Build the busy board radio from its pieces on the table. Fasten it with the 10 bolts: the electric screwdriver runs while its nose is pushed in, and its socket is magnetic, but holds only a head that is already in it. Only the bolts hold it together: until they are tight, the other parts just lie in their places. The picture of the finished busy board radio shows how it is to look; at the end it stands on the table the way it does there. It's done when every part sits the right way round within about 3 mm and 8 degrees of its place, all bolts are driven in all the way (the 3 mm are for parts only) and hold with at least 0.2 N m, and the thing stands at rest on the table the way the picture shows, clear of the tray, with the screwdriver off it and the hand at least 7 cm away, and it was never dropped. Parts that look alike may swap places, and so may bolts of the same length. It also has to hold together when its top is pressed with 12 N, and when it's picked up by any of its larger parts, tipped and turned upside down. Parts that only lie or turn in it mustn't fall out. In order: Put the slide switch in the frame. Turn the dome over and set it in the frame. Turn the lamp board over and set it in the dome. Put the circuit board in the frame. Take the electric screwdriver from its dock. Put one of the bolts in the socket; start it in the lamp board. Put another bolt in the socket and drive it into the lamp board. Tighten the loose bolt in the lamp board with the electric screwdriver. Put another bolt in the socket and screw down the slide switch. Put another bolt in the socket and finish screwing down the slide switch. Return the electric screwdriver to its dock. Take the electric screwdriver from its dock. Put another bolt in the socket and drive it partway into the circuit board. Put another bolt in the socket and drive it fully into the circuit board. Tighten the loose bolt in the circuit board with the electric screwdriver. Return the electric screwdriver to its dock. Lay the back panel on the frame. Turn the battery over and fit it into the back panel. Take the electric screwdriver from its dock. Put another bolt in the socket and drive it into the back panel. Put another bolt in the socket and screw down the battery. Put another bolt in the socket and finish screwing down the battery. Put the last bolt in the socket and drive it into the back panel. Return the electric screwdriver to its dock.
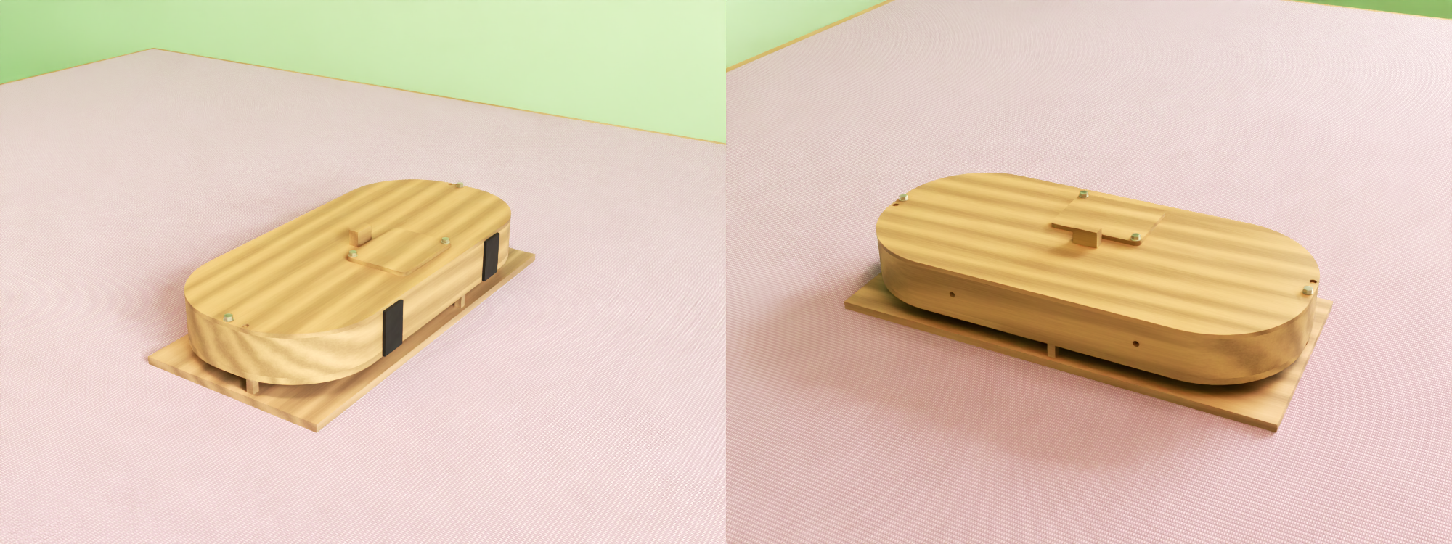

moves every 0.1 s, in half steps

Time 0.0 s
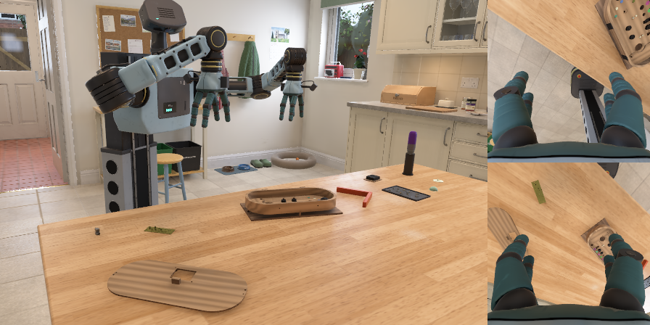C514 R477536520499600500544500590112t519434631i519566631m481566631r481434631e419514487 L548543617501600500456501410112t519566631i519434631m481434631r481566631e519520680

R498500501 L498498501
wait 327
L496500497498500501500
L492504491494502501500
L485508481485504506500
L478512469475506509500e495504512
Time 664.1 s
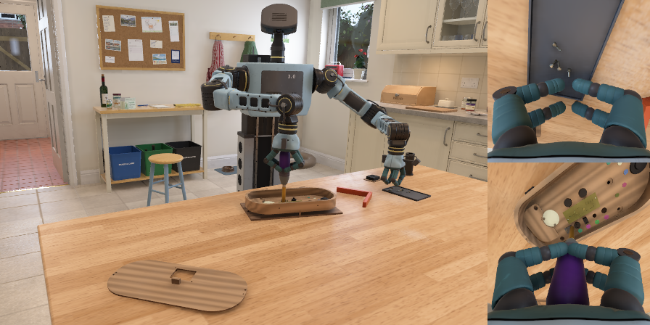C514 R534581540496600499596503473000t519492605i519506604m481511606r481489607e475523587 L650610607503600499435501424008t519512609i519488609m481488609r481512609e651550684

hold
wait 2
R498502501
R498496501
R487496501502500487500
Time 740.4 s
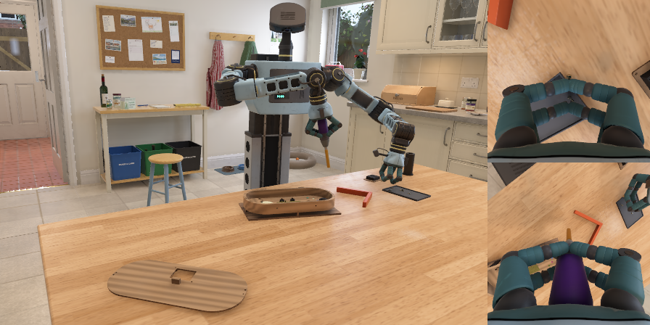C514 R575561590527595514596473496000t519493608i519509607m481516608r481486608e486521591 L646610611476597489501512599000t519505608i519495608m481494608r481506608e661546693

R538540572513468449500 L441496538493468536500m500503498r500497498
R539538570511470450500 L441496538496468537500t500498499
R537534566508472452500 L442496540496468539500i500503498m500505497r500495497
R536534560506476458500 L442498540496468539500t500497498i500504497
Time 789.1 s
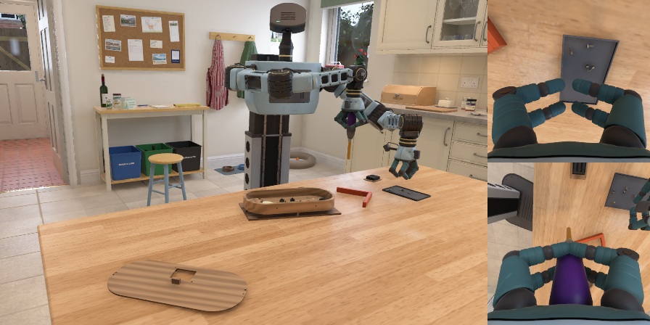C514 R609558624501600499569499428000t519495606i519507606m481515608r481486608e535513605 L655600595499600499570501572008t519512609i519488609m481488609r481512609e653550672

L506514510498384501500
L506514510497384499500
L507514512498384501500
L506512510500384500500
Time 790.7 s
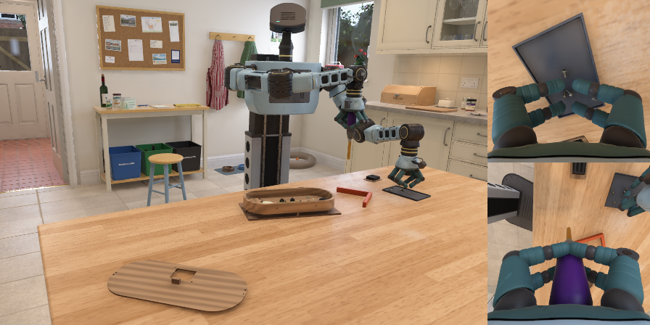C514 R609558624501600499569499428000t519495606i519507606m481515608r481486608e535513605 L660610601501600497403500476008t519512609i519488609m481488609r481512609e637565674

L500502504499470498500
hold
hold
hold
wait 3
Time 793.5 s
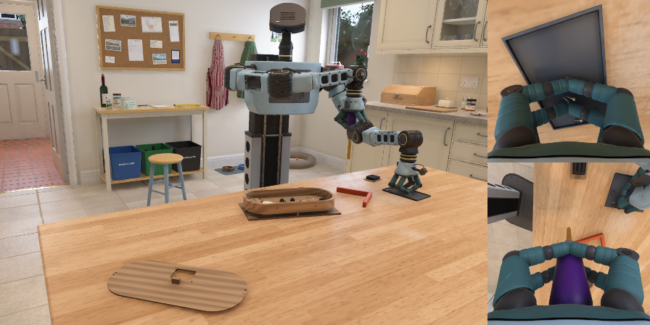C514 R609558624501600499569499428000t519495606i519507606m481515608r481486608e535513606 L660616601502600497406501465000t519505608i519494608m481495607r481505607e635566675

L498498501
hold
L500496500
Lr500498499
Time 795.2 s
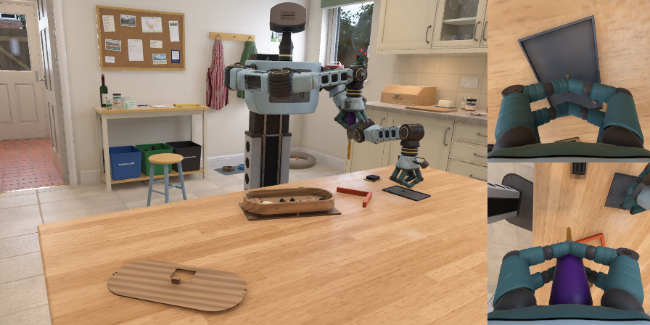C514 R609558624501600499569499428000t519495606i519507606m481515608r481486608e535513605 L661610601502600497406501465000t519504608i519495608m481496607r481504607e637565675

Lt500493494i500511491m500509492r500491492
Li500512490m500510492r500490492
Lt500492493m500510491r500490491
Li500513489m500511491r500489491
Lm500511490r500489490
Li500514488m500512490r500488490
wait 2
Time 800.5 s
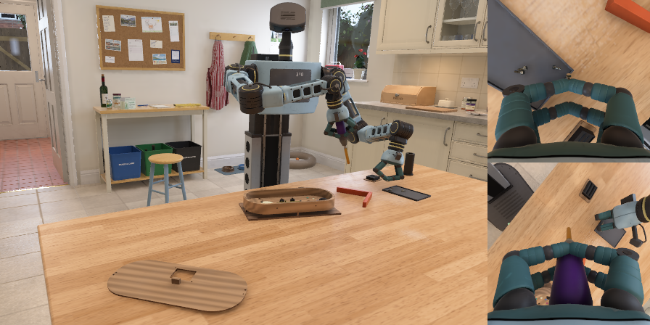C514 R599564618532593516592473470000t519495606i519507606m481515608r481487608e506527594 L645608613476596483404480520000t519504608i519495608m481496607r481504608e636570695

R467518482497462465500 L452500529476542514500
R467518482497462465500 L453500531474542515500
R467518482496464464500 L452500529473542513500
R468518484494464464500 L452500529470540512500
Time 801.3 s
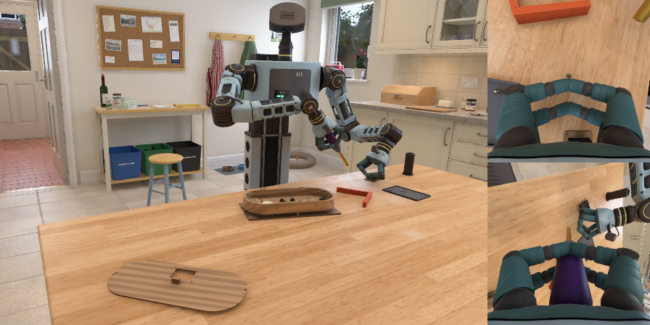C514 R590572612559575531576436511000t519495606i519506606m481514608r481487608e483539597 L628608623450582470432485571000t519504608i519496608m481496608r481504608e631571711

R500520500496486484500 L458498519470532508500
R501518502496492489500 L461498517472528507500
R504514503 L468500516476522507500t500497499m500503498r500497498
R506512506500498496500 L471500514481518506500t500497498i500504497r500496497
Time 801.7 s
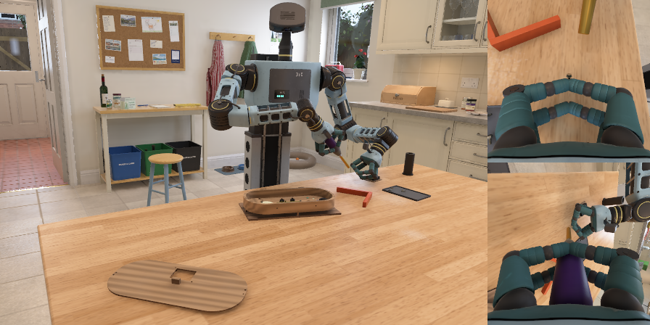C514 R591575612562571534570430517000t519495606i519506606m481514608r481487608e481542599 L621608625442574466446495584000t519504609i519495609m481496608r481504608e629571716

R507506505 L479498512486512503500i500505497m500504497
R505504504 L486498508492508502500t500496497i500506495m500505496r500495496
L493498504
L495500503498502501500m500506496r500494496
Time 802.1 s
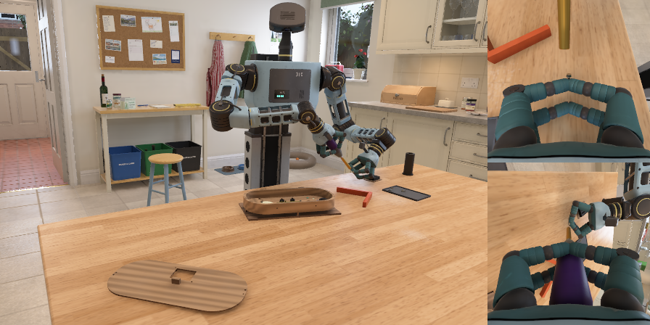C514 R592576612563570534569430518000t519495606i519506606m481514608r481487608e482543599 L618608627438571465451500587000t519504609i519496609m481496608r481504608e627571718

hold
hold
hold
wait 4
R500498504
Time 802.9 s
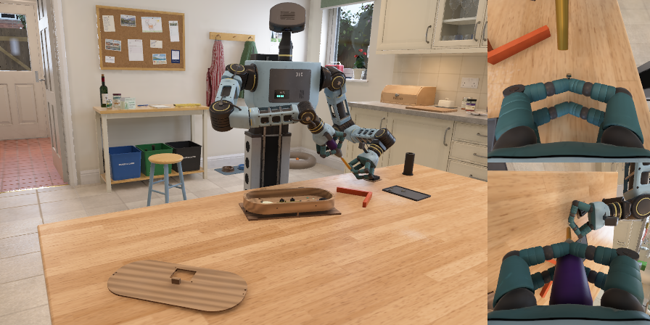C514 R592577612563570534569430518000t519495606i519506606m481514608r481487608e482543599 L618608627438570465451500587000t519504609i519496609m481496608r481504608e627571718

R504502507
R509508511e511498496
R514514517
R517518518
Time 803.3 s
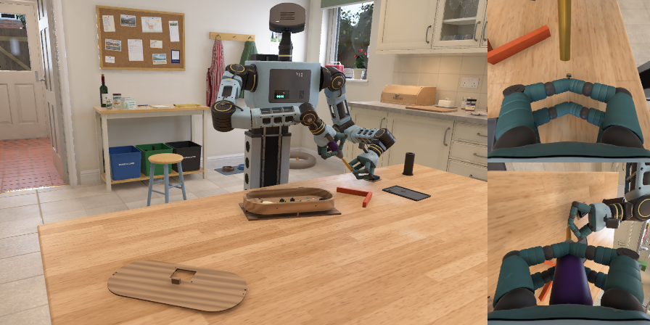C514 R594578614563570534569430518000t519495606i519506606m481514608r481487608e483543599 L618608627438570465451500587000t519504609i519496609m481496608r481504608e627571718

R514516517
R508512514
L499496503
R500500504
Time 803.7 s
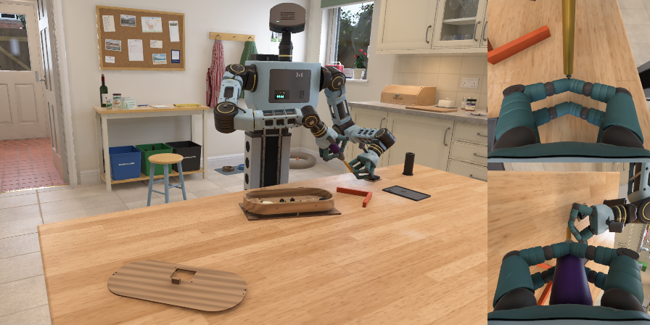C514 R596581616563570534569430518000t519495606i519506606m481514608r481487608e485544600 L618608627438570465451500587000t519504609i519496609m481496608r481504608e627571718

L498498501
R499500503488488495500
R497500504467462482500
R497502502447440470500 L498498501i500506496m500505497r500495497
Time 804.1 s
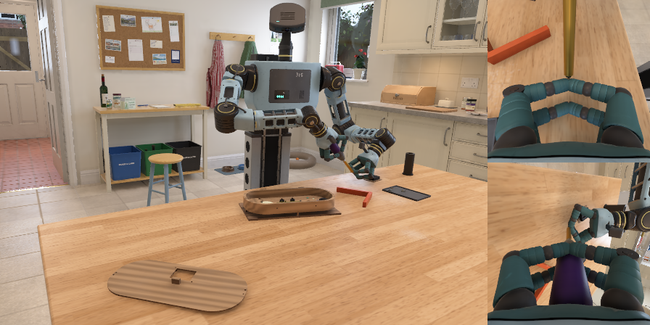C514 R596581616563570534562429533000t519495606i519506606m481514608r481487608e486544600 L618608627438570465451500587000t519504609i519495609m481496608r481504608e627571718

R497500499439430465500 Lt500497498i500505497m500504498r500496498
R497500499448440472500 Li500506496m500505497r500495497
R498498501468464484500 Li500504497m500503497r500497497
R499498503498500501500 Li500505496m500504497r500496497
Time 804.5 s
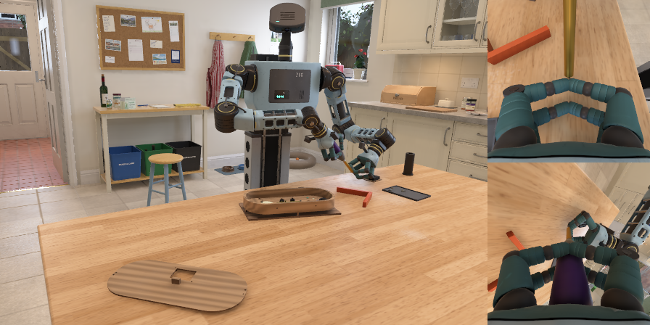C514 R596582615562570535536435567000t519495606i519506606m481514608r481487608e486544599 L618608627438570465451500587000t519504609i519495609m481496609r481504609e627571718

R499496503536542519500 Lt500496497m500505496r500495496
R499496503564574537500 Li500506495
R500496504581592546500
R500496504586598548500e504504503 Li500507495
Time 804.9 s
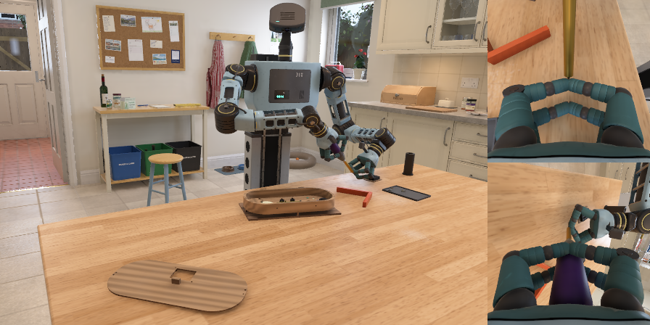C514 R596581616562570534564429529000t519495606i519506606m481514608r481487608e486544600 L618608627438570465451500587000t519504609i519495609m481496608r481504608e627571718

R499496503586600548500 Lt500495497m500506496r500494496
R497498502574584541500 Lt500495496i500508494m500507495r500493495
R497498502546554525500 Lt500494496
R497498502509510504500 Lt500494495i500509492m500508494r500492494
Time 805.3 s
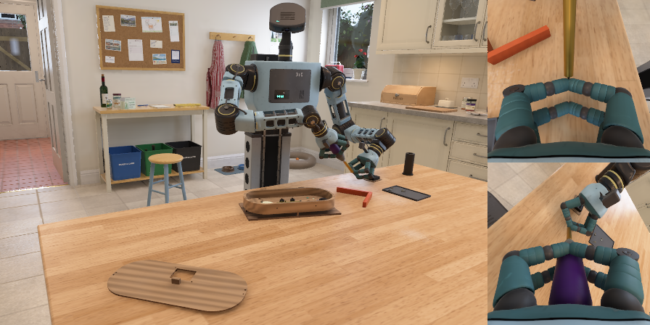C514 R597581617562571534577450462000t519495606i519506606m481514608r481487608e486545600 L618608627438570465451500587000t519504609i519495609m481496608r481504608e627571718

R498500501472468483500 Li500510492
R498500501448440472500 Lm500509493r500491493
R499500503439430465500 Lt500493494i500511491
R497500504448440472500 Li500511490m500510492r500490492
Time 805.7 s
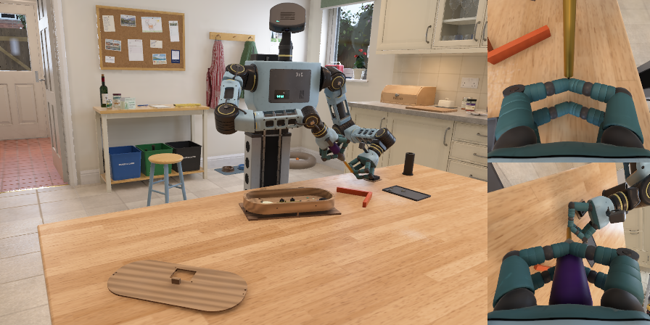C514 R596581617563570534575434497000t519495606i519506606m481514608r481487608e486545600 L618608627438570465451500587000t519504609i519495609m481496608r481504608e627571718

R498498501467462482500 Lt500492494i500512490
L498498501t500492493i500512489m500511491r500489491
R497496499 Li500513489
R496496500 Lt500491492i500513488m500512490r500488490
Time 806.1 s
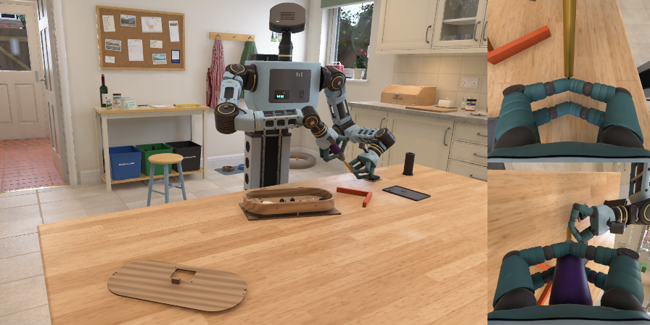C514 R596581616563570534569430519000t519495606i519506606m481514608r481487608e486545600 L618608627438570465451500587000t519504609i519495609m481496608r481504608e627571718

Li500514487m500512489r500488489
Lm500513489r500487489
Lt500490491i500515486m500513488r500487488
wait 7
R498498501
R499498503
hold
L498500501t500491493i500514488m500512490r500488490
Lt500496497i500507495m500506496r500494496
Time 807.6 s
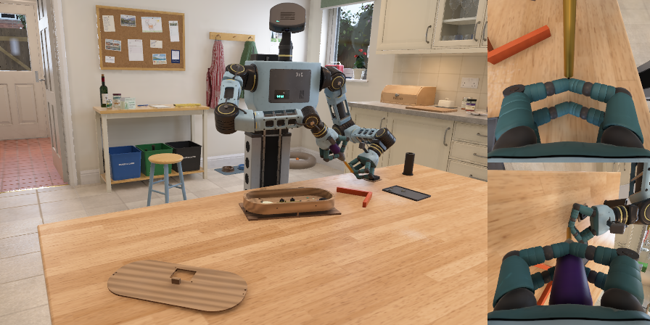C514 R596581616563570534569430518000t519495606i519506606m481514608r481487608e486545600 L618608627438570465451500587000t519504609i519495609m481496608r481504608e627571718

Lt500501500i500499500m500499500r500501500
Lt500503500i500497500m500497500r500503500
Lt500505500i500495500m500495500r500505500
Lt500509500i500491500m500493500r500507500
Li500494500
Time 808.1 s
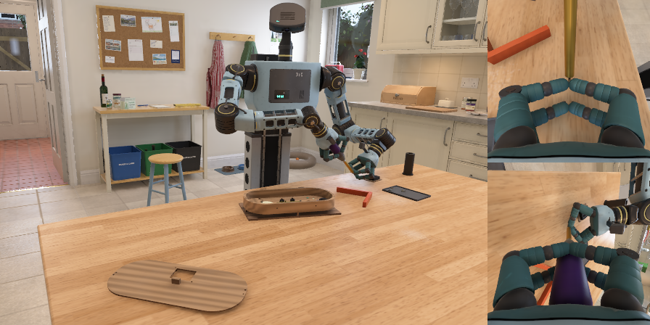C514 R596581616562570534569430518000t519495606i519506606m481514608r481487608e486545600 L618608627438570465451500587002t519509609i519491609m481492608r481508609e627571718

hold
Lt500501500m500497500r500503500
hold
Lr500501500
hold
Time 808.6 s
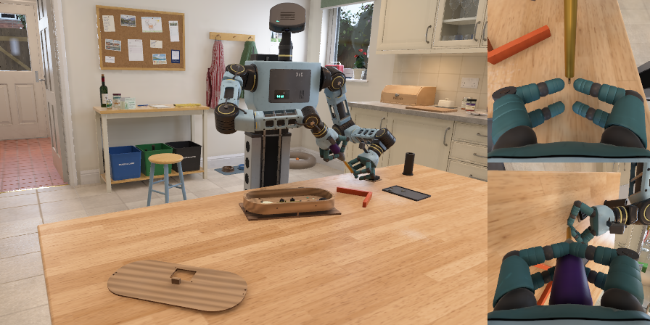C514 R596581616562570534569430518000t519495606i519506606m481514608r481487608e486545600 L618608627438570465451500587010t519513609i519487609m481487609r481513609e627571718

hold
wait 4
R494496501
R493492499
R489486497
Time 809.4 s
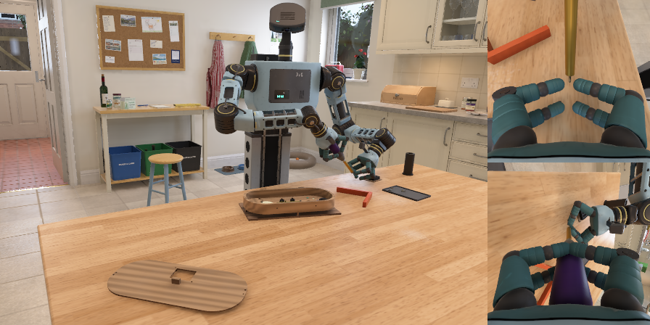C514 R596581616563570534569430518000t519495606i519506606m481514608r481487608e486545600 L618608627438570465451500587010t519513609i519487609m481487609r481513609e627571718

R487482493
R483482494
R483482494
R486486496
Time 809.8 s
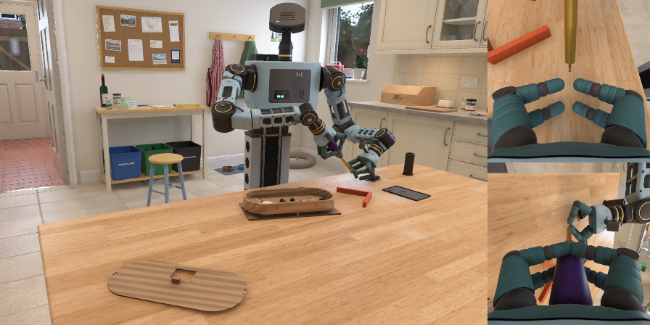C514 R593578615563570534569430518000t519495606i519506606m481514608r481487608e483543600 L618608627438570465451500587010t519513609i519487609m481487609r481513609e627571718

R492490498
hold
hold
hold
hold
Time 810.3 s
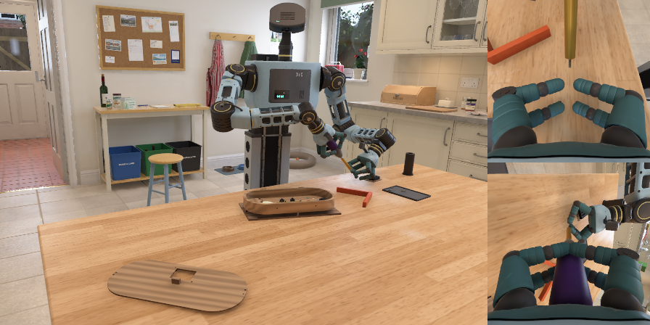C514 R593578615562570534569430518000t519495606i519506606m481514608r481487608e483543599 L618608627438570465451500587010t519513609i519487609m481487609r481513609e627571718

hold
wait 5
R496496500500502500500 L499498503
R491490496500504504500 L503492505
R481480487502506508500 L510482506500504496500i500501499
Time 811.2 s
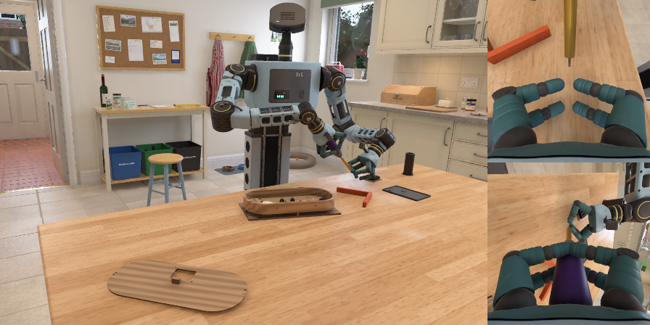C514 R592577614562570534569430518000t519495606i519506606m481514608r481487608e482543599 L619608627438570465451500587010t519513609i519487609m481487609r481513609e627571718

R467466470502510515500e487466485 L524462505501512490500t500499500i500501500m500501500r500499500
R453454453503514521500 L537442500501522481500
R439448433502520529500 L554418495502536471500
R430446420503524535500 L565402489504548463500e610446434
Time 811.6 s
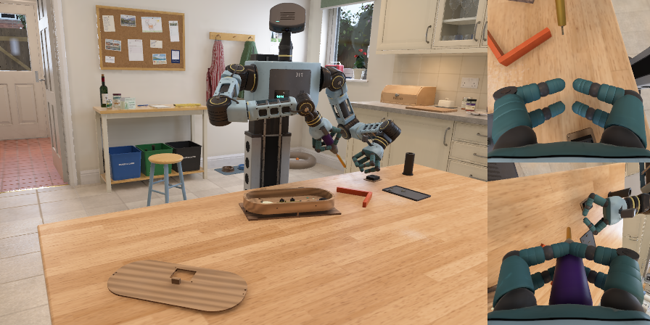C514 R586571607557577530578438511000t519495606i519506606m481514608r481487608e479536597 L624599627441576472461504592008t519512609i519488609m481487609r481512609e635568715

R420454410503528537500 L571388483506560458500e638412418
R413466407501530538500 L571384483508566457500e639386413
R409480404500530537500 L567392488509562463500e614382417
R407488401498532538500 L559408490508554470500e579398428
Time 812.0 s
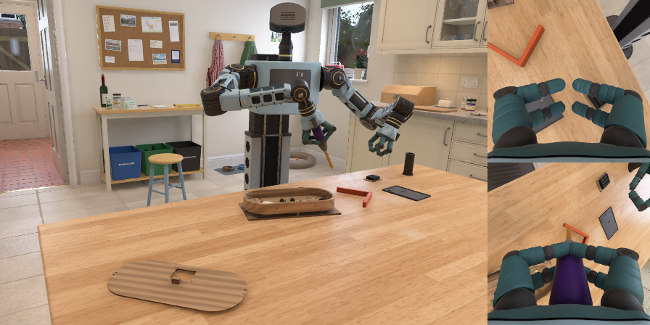C514 R572565591544587522590456496000t519495606i519506606m481514608r481487608e474528595 L637581624456590495499505600008t519512609i519488609m481488609r481512609e657552701

R406492399497532536500 L544434493507540480500e548428446
R408494398496534537500 L528458496506526485500
R406496399495534535500 L513478499503514494500
R408498402492534534500
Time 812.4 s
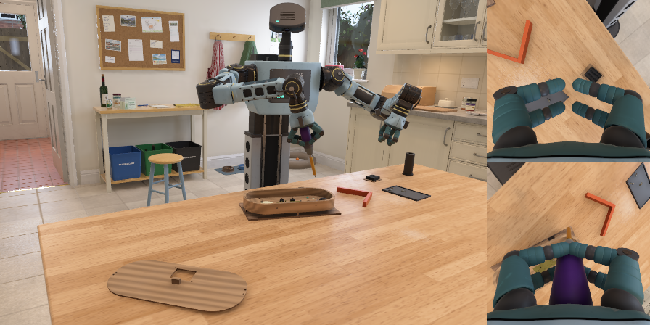C514 R556564574528595514594475478000t519495606i519506606m481514608r481487608e471522595 L643572623466594506518500598008t519512609i519488609m481488609r481512609e664542694

R407502403491534533500
R408504402489534534500
R411506408490534531500e504476495
R420508414489532529500
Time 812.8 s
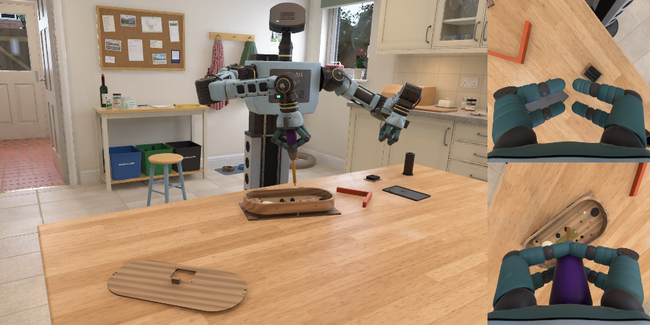C514 R542565559514599506592489463000t519495606i519506606m481514608r481487608e470519594 L644571623466594506519500598008t519512609i519488609m481488609r481512609e664542693

R433518430489526522500
R450528448491518517500
R469534469492512511500
R482534485
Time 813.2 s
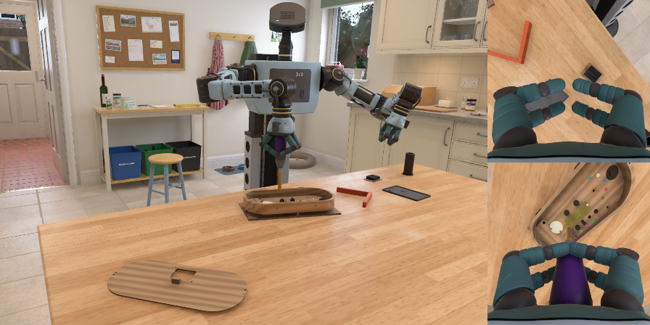C514 R531570546502600500586499449000t519495606i519506606m481514608r481487608e471518594 L643572623466594506519500598008t519512609i519488609m481488609r481512609e664542693

R492528498
R497520502
hold
hold
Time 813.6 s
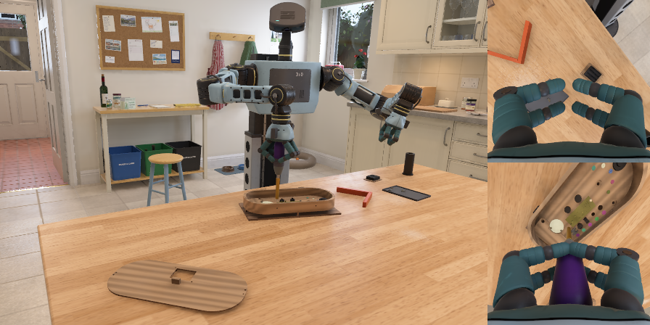C514 R530574545500600499586499448000t519495606i519506606m481514608r481487608e471520594 L643572623466594506519500598008t519512609i519488609m481488609r481512609e664542693

hold
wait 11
R502498503
R506498506
R509498509
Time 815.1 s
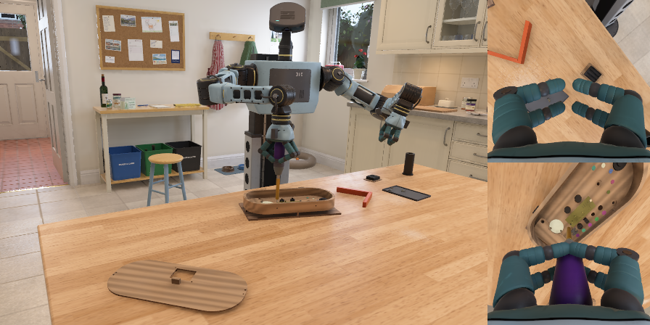C514 R530574546500600499586499448000t519495606i519506606m481514608r481487608e471520594 L643571623466594506519500598008t519512609i519488609m481488609r481512609e664542693

R512500509
R511504508
R507508505
R504508503
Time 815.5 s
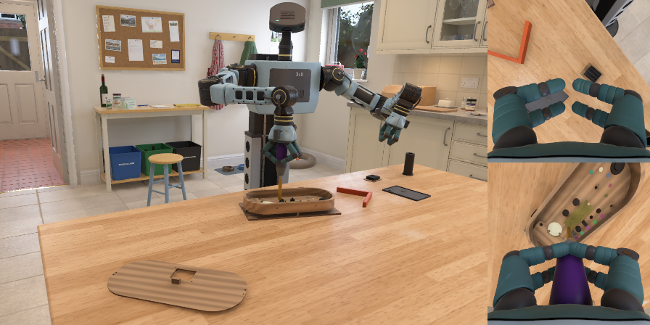C514 R532575547500600499586499448000t519495606i519506606m481514608r481487608e472520594 L644572623466594506519500598008t519512609i519488609m481488609r481512609e664542693

R501506502
R501504502
R499502503
hold
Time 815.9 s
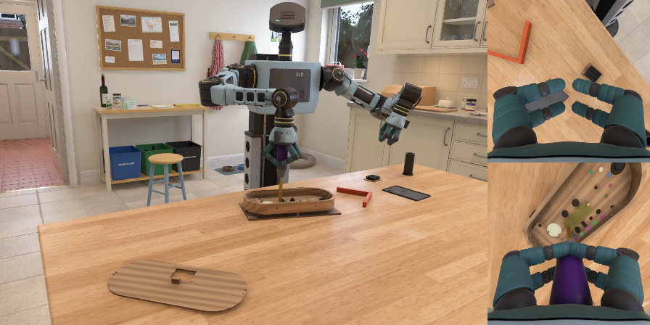C514 R533576546500600499586499448000t519495606i519506606m481514608r481487608e473521594 L643571623466594506519500598008t519512609i519488609m481488609r481512609e664542693

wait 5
R498500501
hold
hold
R498498501
R498496501
hold
R498494501
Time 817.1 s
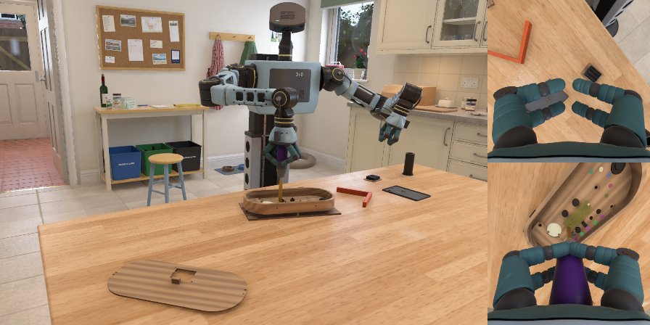C514 R533576546500600499586499448000t519495606i519506606m481514608r481487608e473521594 L643572623466594506519500598008t519512609i519488609m481488609r481512609e664542693

R498496501
hold
R498498501
R498500501
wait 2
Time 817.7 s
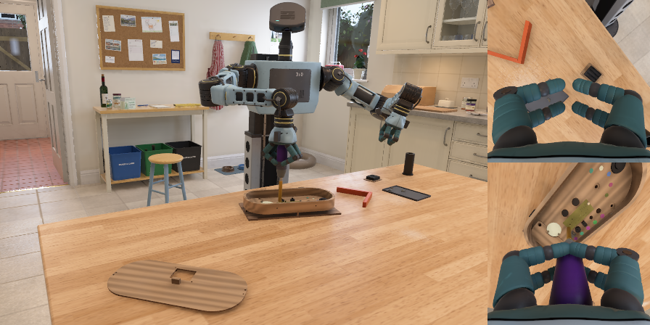C514 R533577546500600499586499448000t519495606i519506606m481514608r481487608e473521594 L643572623466594506519500598008t519512609i519488609m481488609r481512609e664542693

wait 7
R499498503
R497500504
hold
R497500504
hold
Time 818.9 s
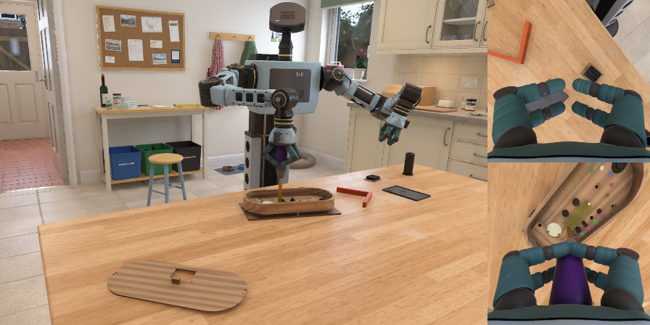C514 R532577546500600499586499448000t519495606i519506606m481514608r481487608e473521594 L643572623466594506519500598008t519512609i519488609m481488609r481512609e664542693

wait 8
R498498501
R500500500
hold
R499500503
